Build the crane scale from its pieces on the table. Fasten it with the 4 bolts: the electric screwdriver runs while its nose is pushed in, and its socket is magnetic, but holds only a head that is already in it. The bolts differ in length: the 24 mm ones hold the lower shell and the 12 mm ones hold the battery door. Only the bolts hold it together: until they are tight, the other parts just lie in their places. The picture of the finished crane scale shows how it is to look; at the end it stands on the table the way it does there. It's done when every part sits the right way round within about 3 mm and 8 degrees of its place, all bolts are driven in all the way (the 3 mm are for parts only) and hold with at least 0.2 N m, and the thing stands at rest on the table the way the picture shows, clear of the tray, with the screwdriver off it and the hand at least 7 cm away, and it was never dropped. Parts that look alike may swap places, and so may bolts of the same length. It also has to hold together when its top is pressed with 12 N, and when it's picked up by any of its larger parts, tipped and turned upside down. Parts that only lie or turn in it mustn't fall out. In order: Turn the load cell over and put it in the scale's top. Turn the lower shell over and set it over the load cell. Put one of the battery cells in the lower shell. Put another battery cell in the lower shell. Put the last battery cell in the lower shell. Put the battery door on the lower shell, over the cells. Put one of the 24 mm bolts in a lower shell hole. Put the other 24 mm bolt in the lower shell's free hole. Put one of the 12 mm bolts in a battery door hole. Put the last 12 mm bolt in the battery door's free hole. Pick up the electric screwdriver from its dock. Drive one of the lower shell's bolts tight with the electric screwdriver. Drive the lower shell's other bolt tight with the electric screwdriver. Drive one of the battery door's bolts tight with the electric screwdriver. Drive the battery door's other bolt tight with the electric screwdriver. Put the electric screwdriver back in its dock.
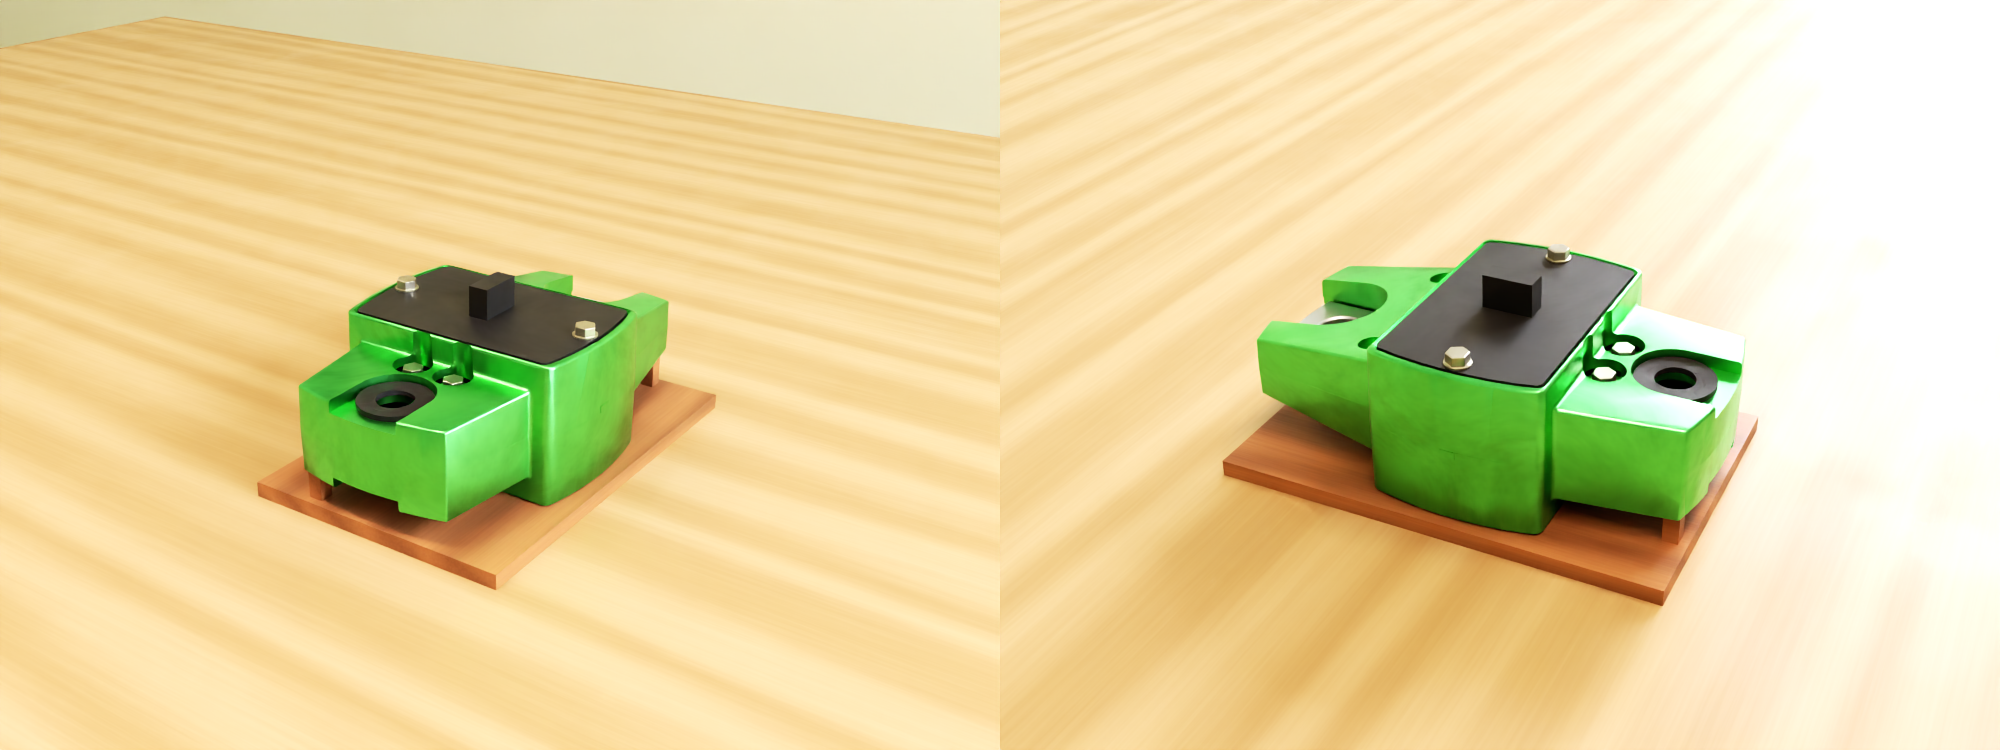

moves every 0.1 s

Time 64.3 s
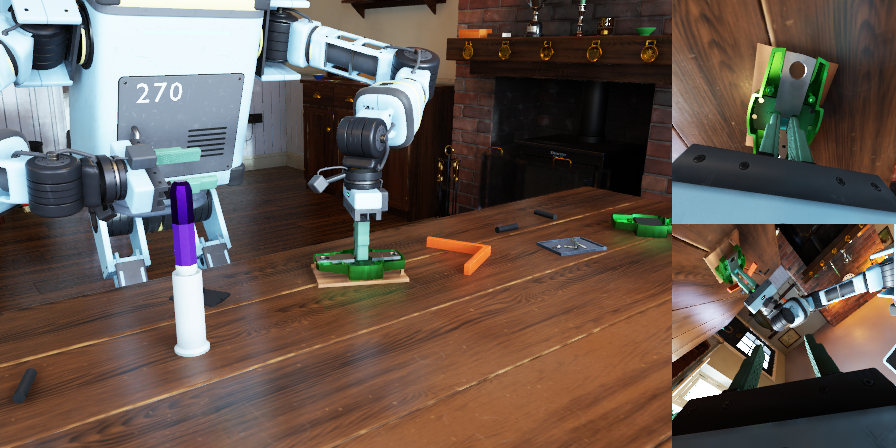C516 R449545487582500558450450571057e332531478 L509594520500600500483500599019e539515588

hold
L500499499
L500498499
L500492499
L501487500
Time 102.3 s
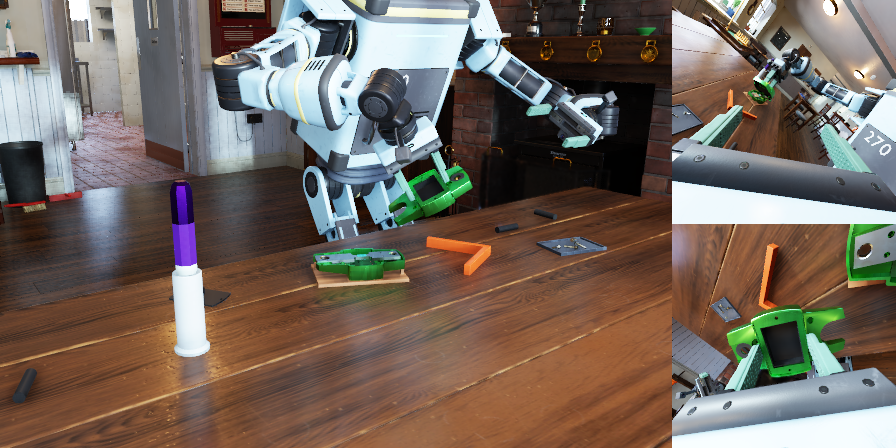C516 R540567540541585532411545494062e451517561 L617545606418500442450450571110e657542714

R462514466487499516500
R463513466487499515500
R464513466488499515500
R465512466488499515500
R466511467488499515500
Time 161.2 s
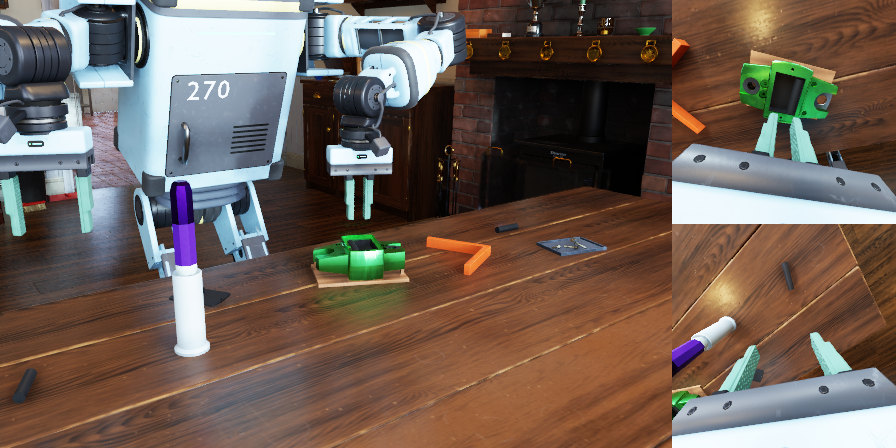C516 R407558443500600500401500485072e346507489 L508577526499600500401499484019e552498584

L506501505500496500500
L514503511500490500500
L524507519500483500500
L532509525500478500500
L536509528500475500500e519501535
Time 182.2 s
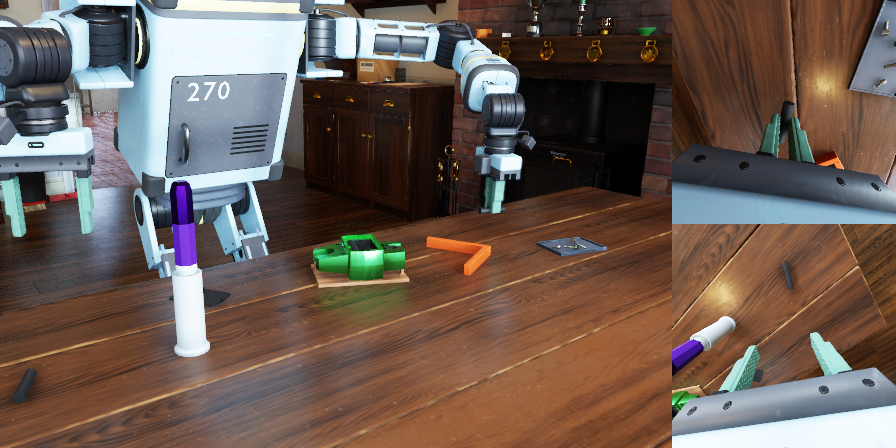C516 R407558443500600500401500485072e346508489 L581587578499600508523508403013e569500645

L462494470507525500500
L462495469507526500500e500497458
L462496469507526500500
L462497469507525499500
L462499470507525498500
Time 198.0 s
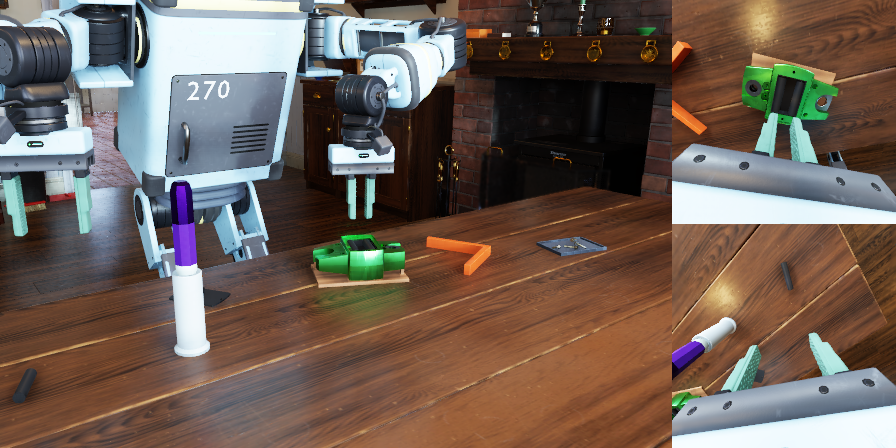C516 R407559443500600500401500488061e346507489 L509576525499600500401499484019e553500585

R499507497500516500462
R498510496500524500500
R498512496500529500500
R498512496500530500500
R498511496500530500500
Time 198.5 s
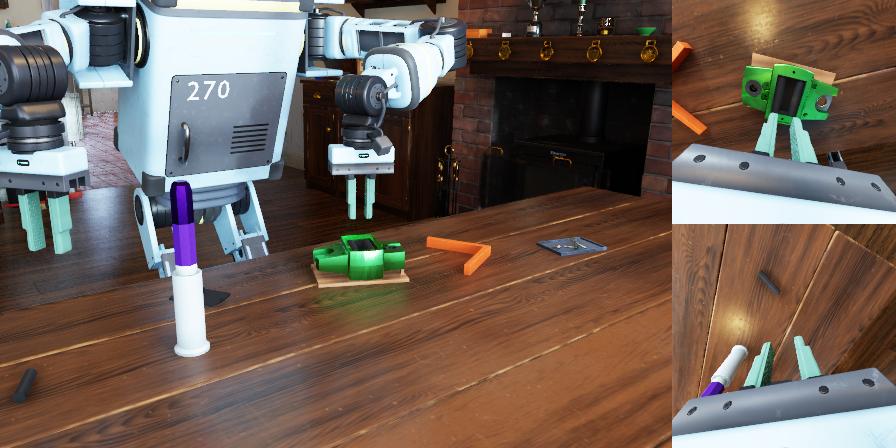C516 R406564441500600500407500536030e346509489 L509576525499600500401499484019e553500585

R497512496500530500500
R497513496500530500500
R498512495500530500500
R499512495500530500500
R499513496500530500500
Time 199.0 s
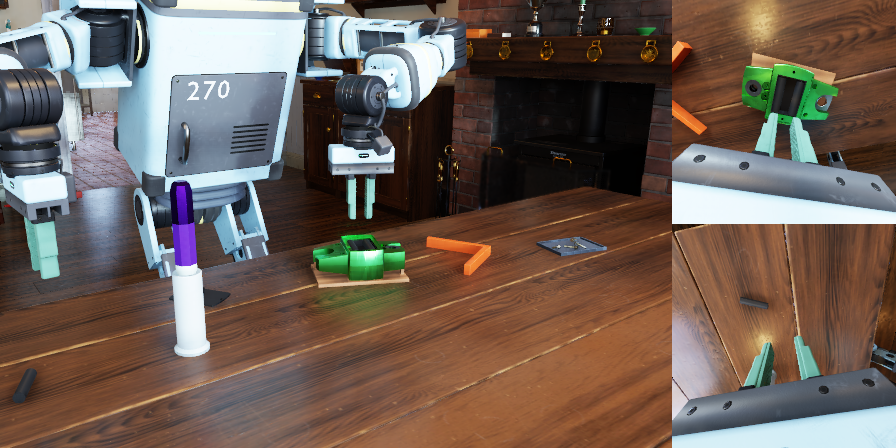C516 R405571438500600500442500581030e348512489 L509576525499600500401499484019e553500585

R499513496500530500500
R498512496499530500500
R498511496499530500500
R497512496500530500500
R497513495500530500500
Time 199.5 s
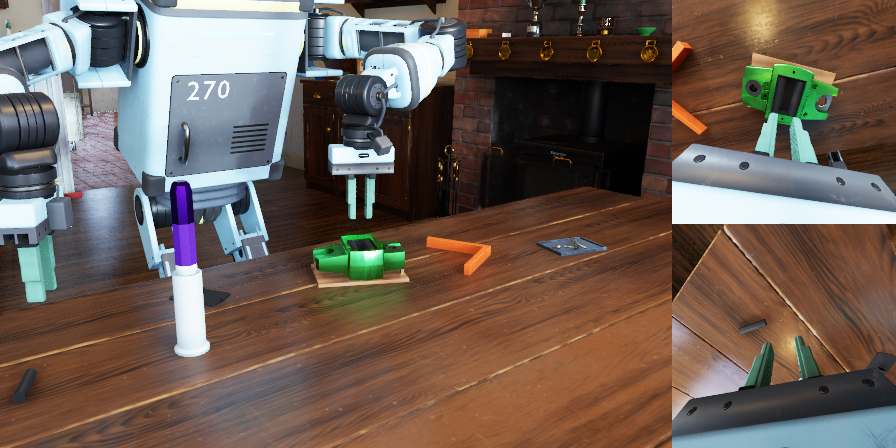C516 R404578436500600500495500600030e349515490 L509576525499600500401499484019e553500585

R498512496500530500500
R498512496500530500500e503502499
R497512496500530500500
R497512495500531500500
R498513496500531500500
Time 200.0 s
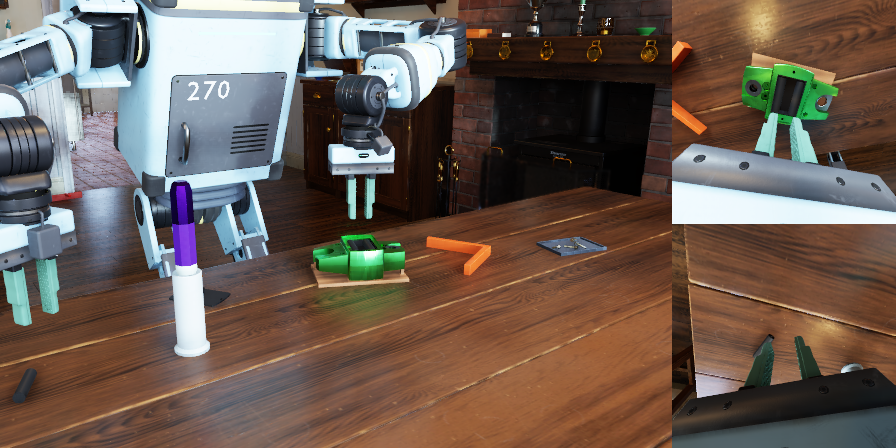C516 R403585434500600500551500586030e351518489 L509576525499600500401499484019e553500585

R498513496500530500500
R498512496500530500500
R498512496500530500500
R498511496499530500500
R498510496499528500500
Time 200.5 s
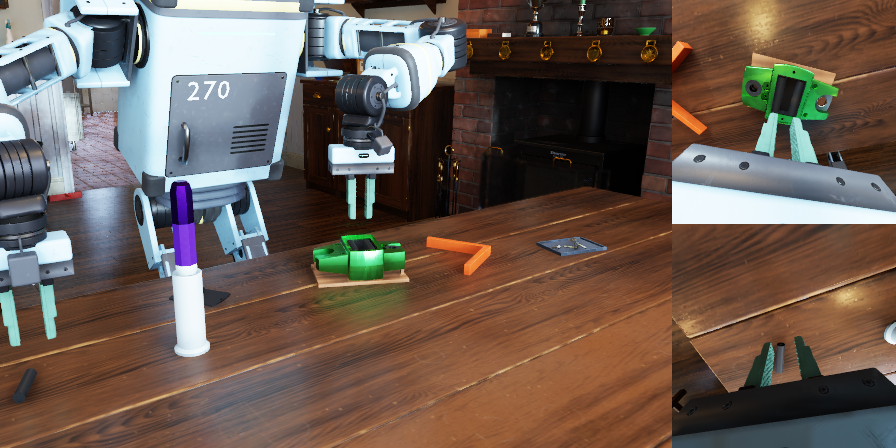C516 R401591432500600500589500545030e353521490 L509576525499600500401499484019e553500585

R498509497500523500500
R499508498500517500500
R500505498500511500500
R500502499500506500500
hold
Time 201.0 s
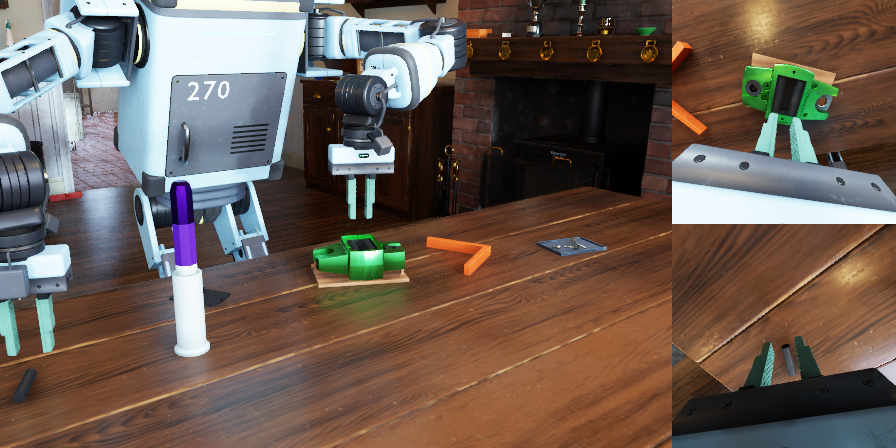C516 R401594431500600500597500522030e354523490 L509576525499600500401499484019e553500585

hold
hold
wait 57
R501501497500500500496
R503503485
R506505476500501500500
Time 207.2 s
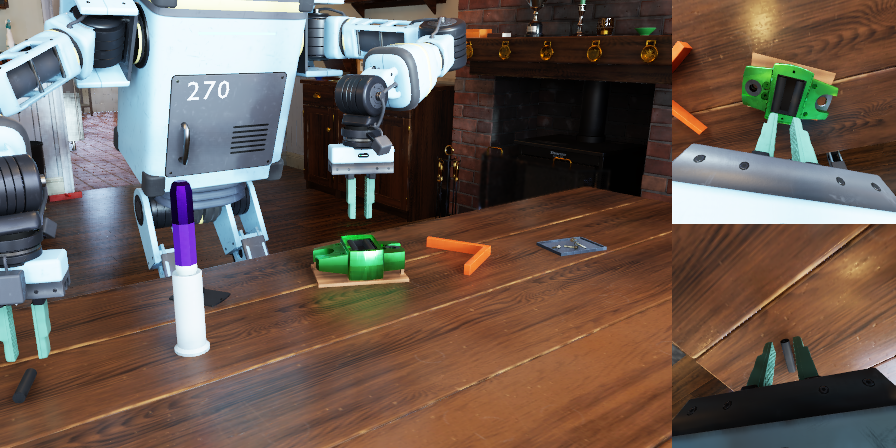C516 R402595426500600500597500522026e357524489 L509576525500600500401500484019e553500585

R506506476
R503507482
R500510491
R499511497
R500507500
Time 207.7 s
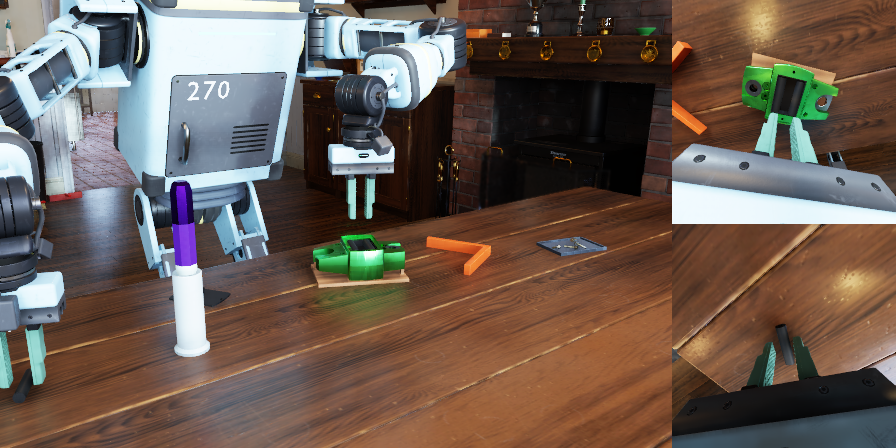C516 R403600420500600500598500522026e369525486 L509576525500600500401500484019e553500585

R500502500
hold
hold
hold
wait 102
R501500499 L508500506e505496506
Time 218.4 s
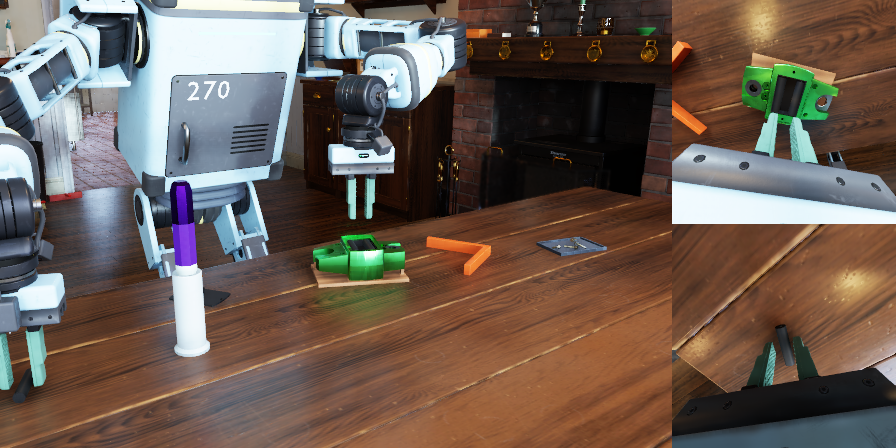C516 R403600420500600500598500522026e369526487 L509576525499600500401499484019e553500585

R502500498 L521500516
R503499498 L529499522
R502499499500500500483 L530499522
L529500521
L529500520e513495527
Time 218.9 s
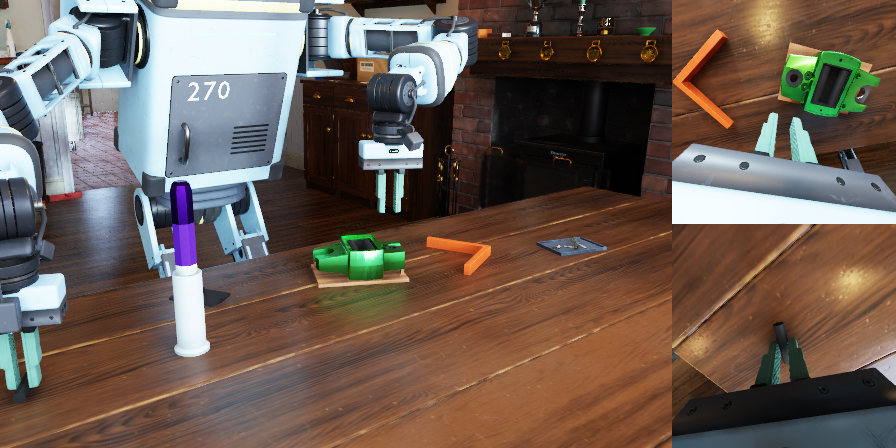C516 R403599419500600500598500522013e371526486 L525576537499600500401499484019e561499599

R500496500 L521499515
R500489500 L510499507
R501479500500500500496
R502470502
R507464507
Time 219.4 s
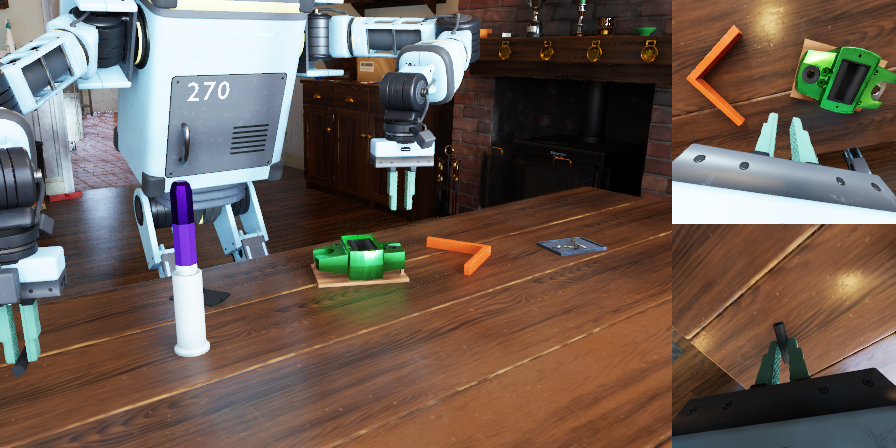C516 R404589420500600500598500522013e367522486 L529576539499600500401499484019e564497604

R511463513
R515462517
R518460519501501500500
R520460520
R521462521
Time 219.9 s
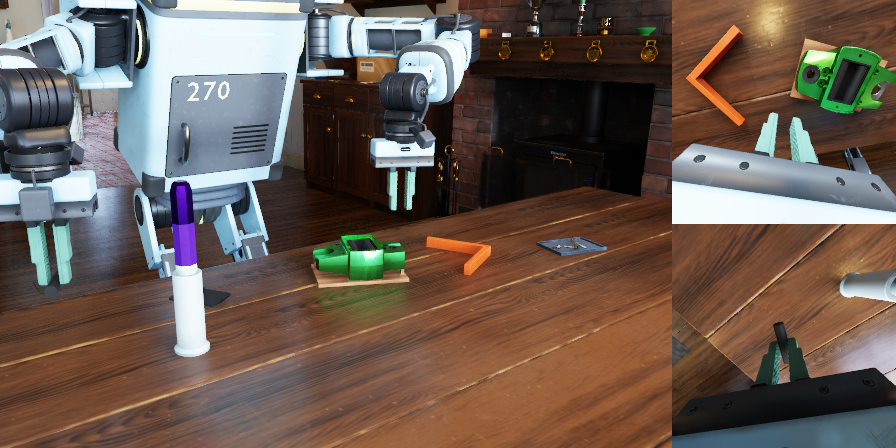C516 R414568430500600500598500521013e360516485 L529576539499600500401499484019e564497604

R522466524501501500500
R523471526
R526476527
R528481529502500500500
R530488532502501500500
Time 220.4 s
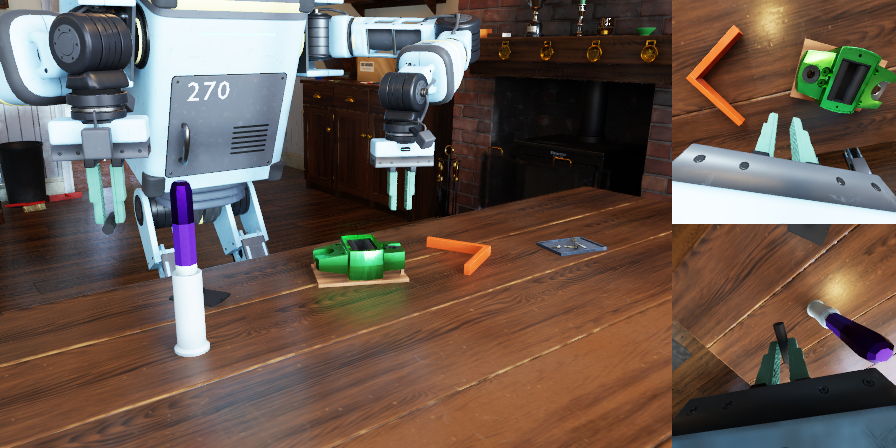C516 R426555443500600501598500520013e363513484 L529576539500600500401499484019e564497604

R531493534e513500498
R533498536501501500500
R534501536
R534506537
R533506537501501500500e521502497
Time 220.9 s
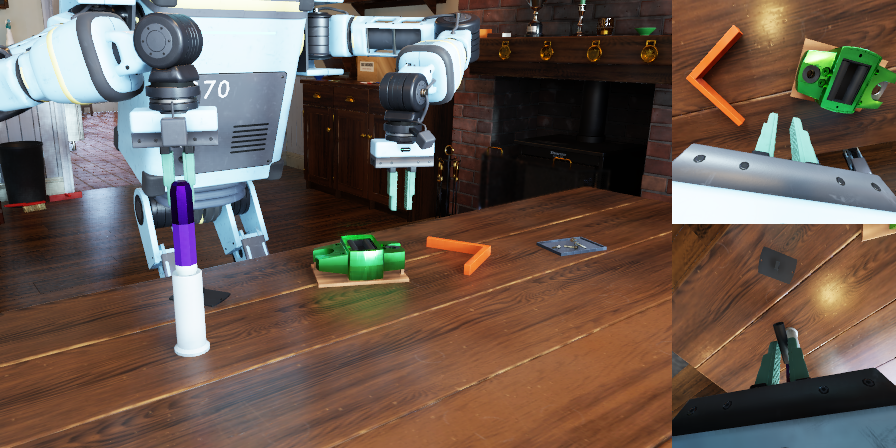C516 R446554464500600502598500518013e372515483 L529576539500600500401500484019e564497604

R531510536e521499497
R529513534501501500500
R527518531
R525523527501500500500
R523528525
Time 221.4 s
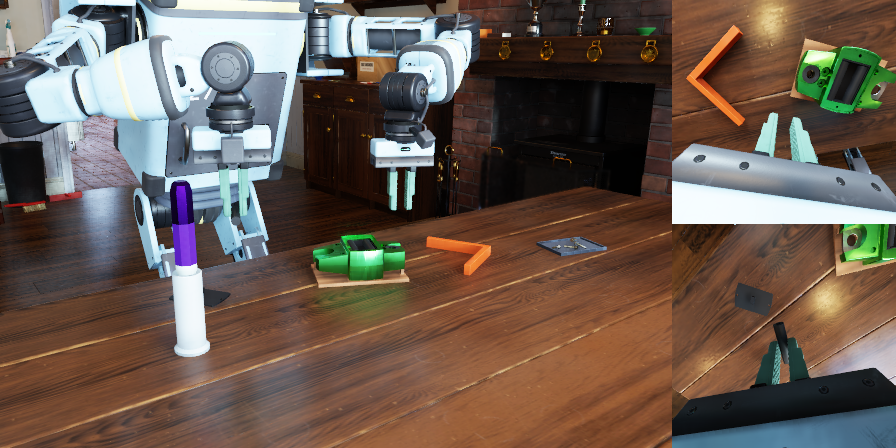C516 R461564481499600504598500517013e384519483 L529576539500600500401500484019e564497604

R522533525501501500500
R520532523
R517526519
R512517513
R507511508
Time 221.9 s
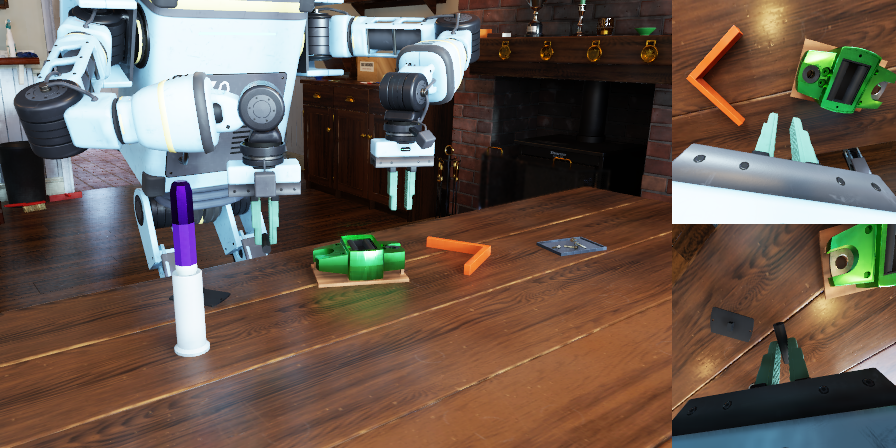C516 R470578492499600505599500516013e393527486 L529576539500600500401499484019e564497604

R503505504
hold
R500500500
hold
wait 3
B500503500
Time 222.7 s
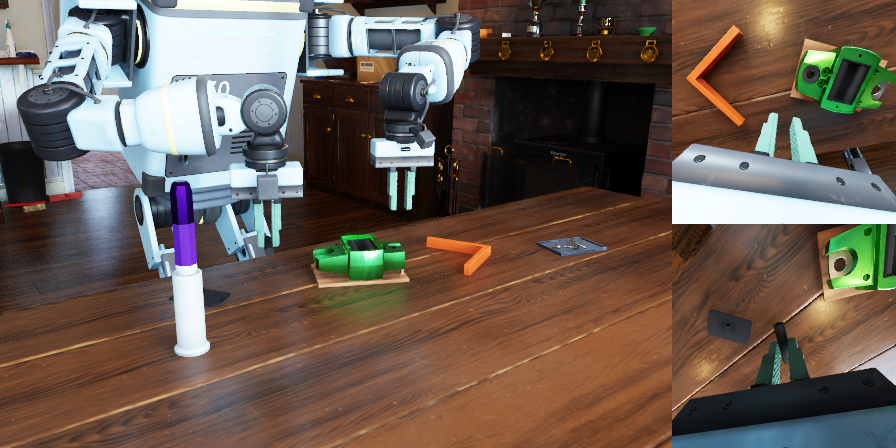C516 R471578492499600505599500516013e394528487 L529576539500600500401499484019e564497604

B500508500
B500514500
L501501501 B500519500
B500524500
B500528499
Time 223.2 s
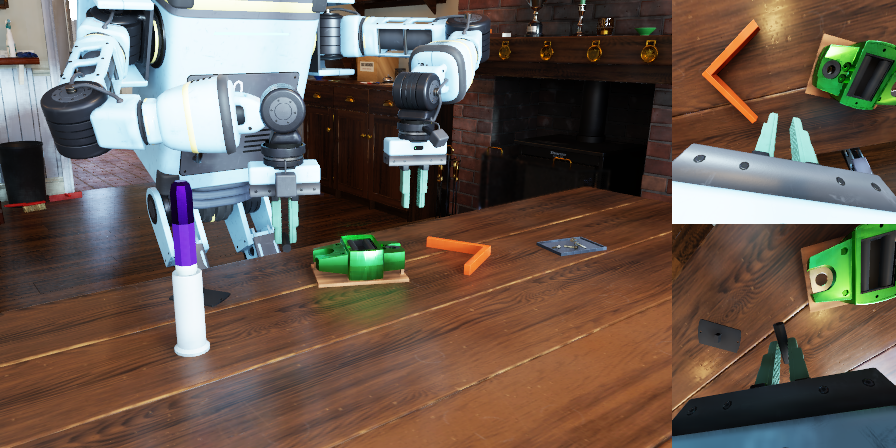C516 R478578498499600505599500516013e401528492 L536576545500600500401500484019e571497609

B500531499
B500533500
B500535500
B500536499
B500535499
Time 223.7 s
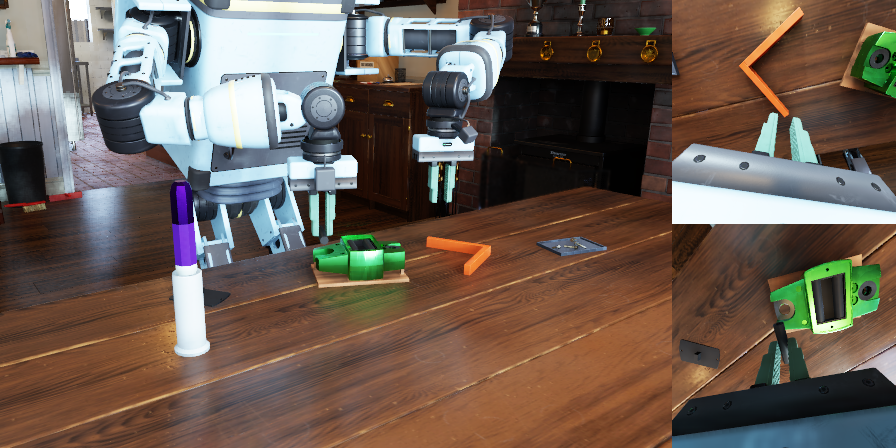C516 R494578508499600505599500516013e416528502 L552576555499600500401499484019e586497619

B500534500
B500532500
B500528500
B500525500
B500520500
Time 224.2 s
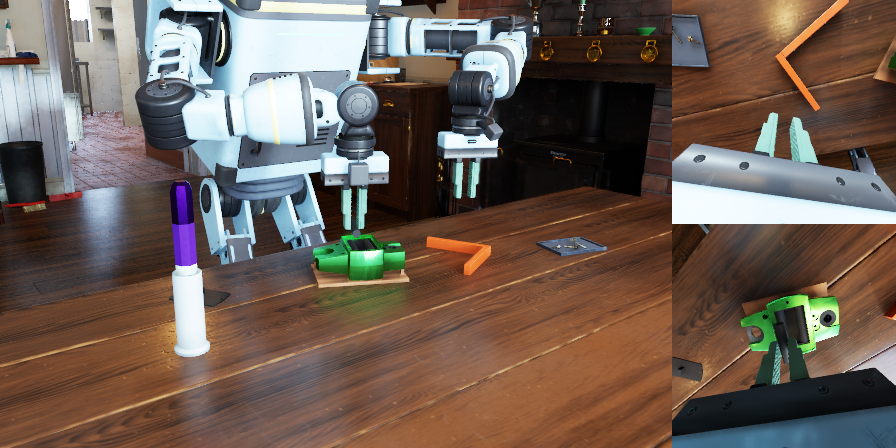C516 R507578517499600505599500516013e429528512 L565576565499600500401499484019e599497629

B500515499
B500510499
hold
hold
hold
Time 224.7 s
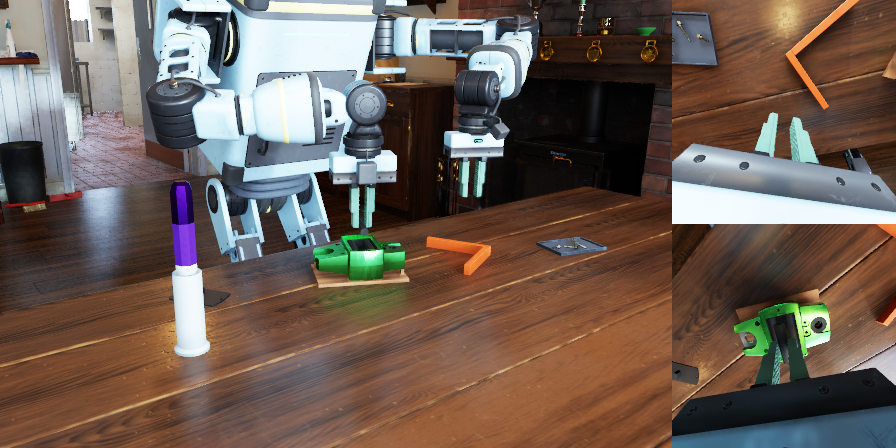C516 R509578519499600505599500516013e433528514 L568576566499600500401499484019e603497631

hold
hold
hold
hold
hold
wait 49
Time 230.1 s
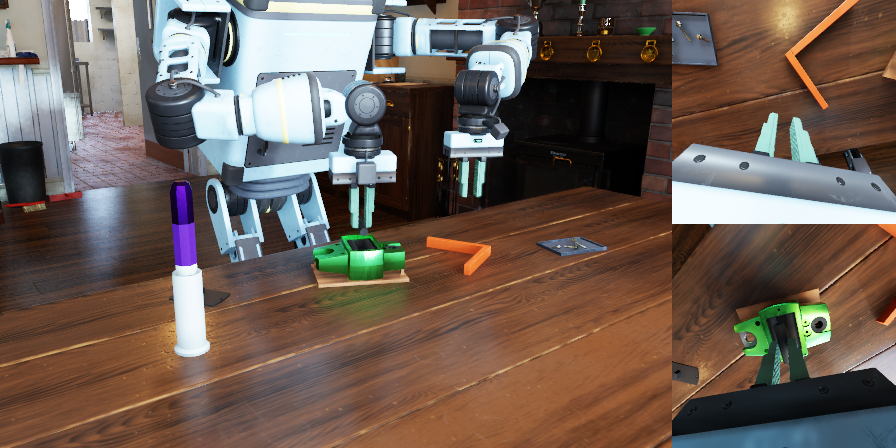C516 R509578519499600505599500516013e433528514 L568576566500600500401499484019e603497631

R500504501501500500500
R501510502503500500500
R501513502504500500500
R500514502503500500500
R500512501
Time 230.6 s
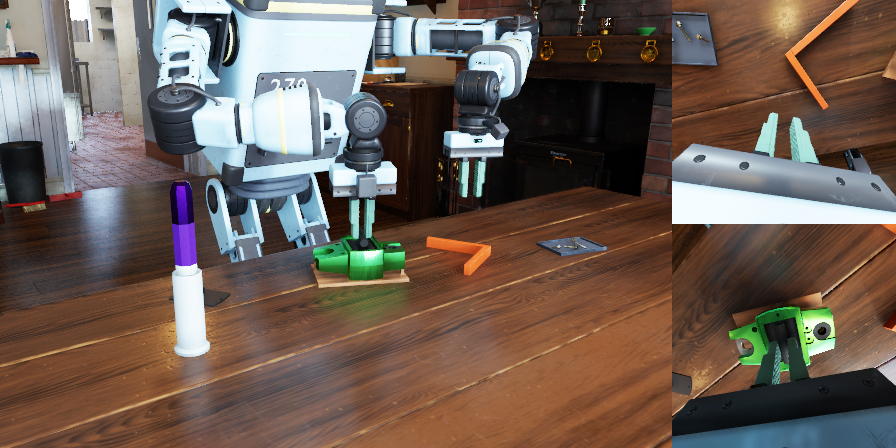C516 R509584520499600510599499516013e433530515 L568576566500600500401499484019e603497631

R500508499
R501504498497500500500
R501503498495499499500
R501502499494499499500
R500502499494500499500
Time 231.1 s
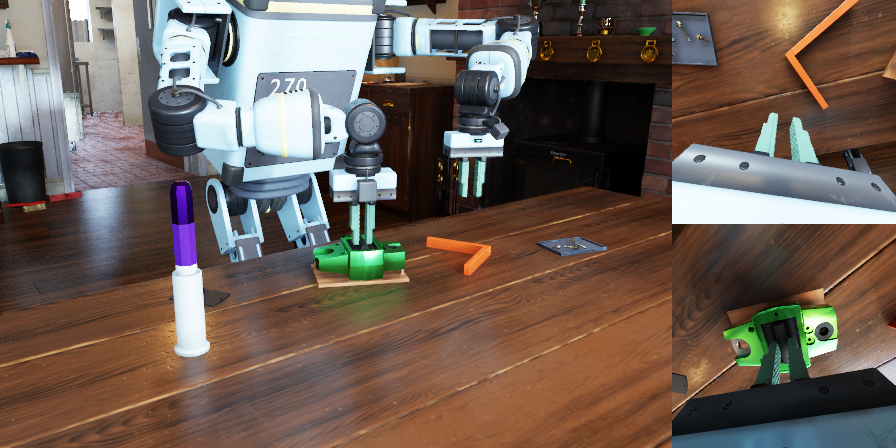C516 R510586519500600502599500517013e433531516 L568576566500600500401499484019e603497631

hold
hold
hold
R500500500499500500500
hold
hold
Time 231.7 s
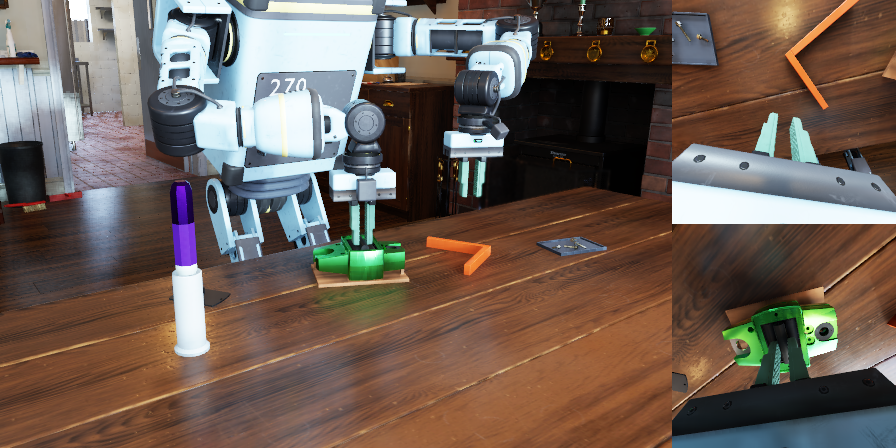C516 R510586519501600500599499517013e432531516 L568576566500600500401499484019e603497631

hold
hold
R500500500500500500515
R500500500500500500507
hold
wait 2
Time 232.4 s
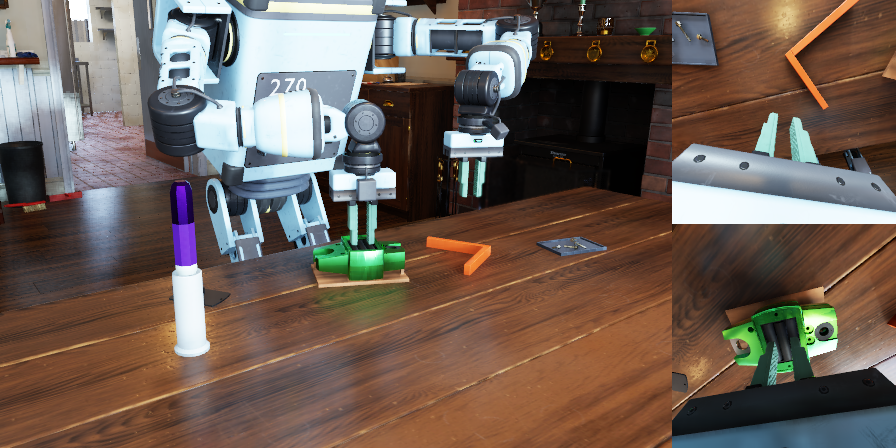C516 R510586519501600500599499517020e432531516 L568576566500600500401499484019e603497631

hold
R500498500
R499492499
R499486500
R500483504
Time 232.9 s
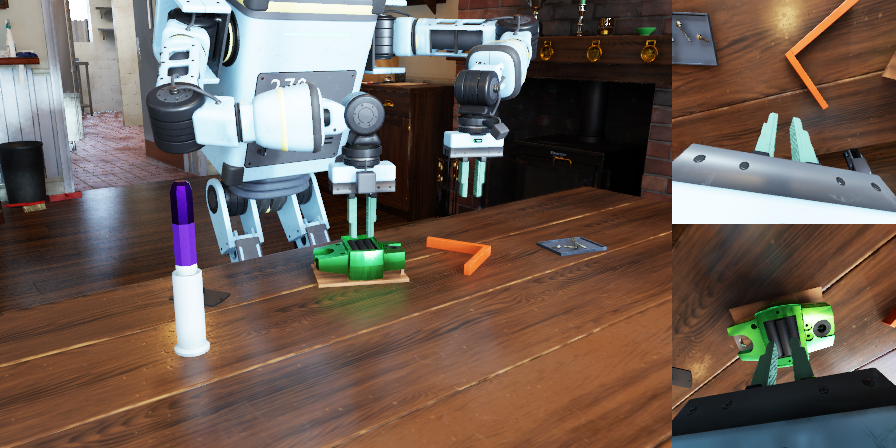C516 R510582519501600500599499517020e432530515 L568576566500600500401499484019e603497631

R500481508
R499479513
R498480514500500501500
R498489509
hold
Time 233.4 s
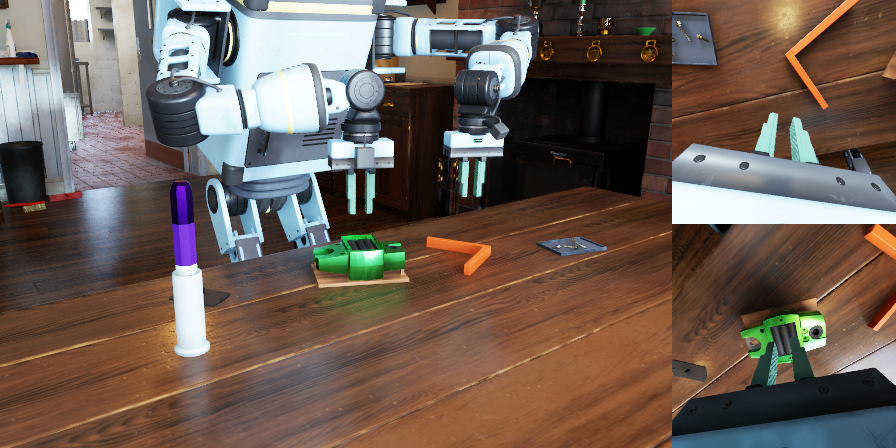C516 R509574525500600499599500516020e433527514 L568576566500600500401499484019e603497631

R500500500
hold
hold
hold
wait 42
R499501500500501500530
